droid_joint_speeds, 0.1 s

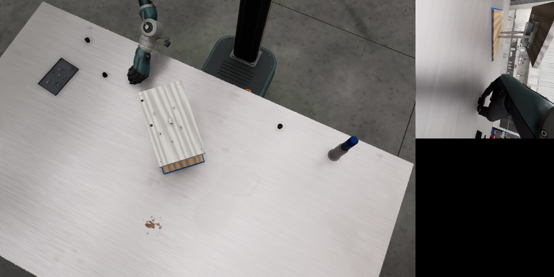R joints 20 62 -56 107 -13 -40 22, 534 -300 13, 53 -55 -64, 72 70 0, 7, tips 15 31 125, 15 63 126, 6 43 74, -10 40 66, -21 39 59. Torso joints 694. Base. Camera 1006 275 1310, -28 -13 -95, -44 90 1

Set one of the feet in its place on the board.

[0.00, 0.00, 0.00, 0.00, 0.00, 0.00, 0.00, 1.00, 0.000, 0.000, 0.000, 0.010, -0.015, 0.001, 0.000, 0.000, 0.000, 0.000, 0.000, 0.000, 0.000, 0.000, 0.000, 0.000, 0.000, 0.000, 0.00]
